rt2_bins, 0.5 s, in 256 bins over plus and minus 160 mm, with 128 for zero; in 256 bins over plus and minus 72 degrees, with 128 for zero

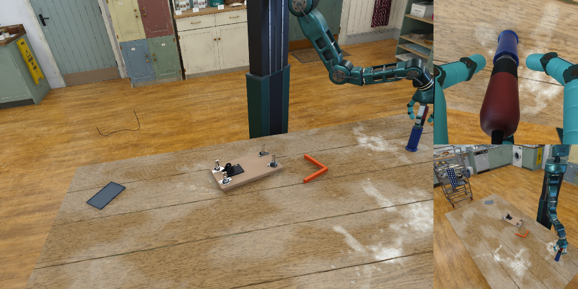R 568 190 154, 4 4 -100, -77 -63 -5, 55, tips 0 -36 153, 31 18 153, -31 18 152. Base. Camera 897 -1123 870, -67 48 -56, 64 76 -11

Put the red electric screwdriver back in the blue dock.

0 129 128 185 128 128 128 159 128 127 128 128 128 128 128 128 128 128 128 128
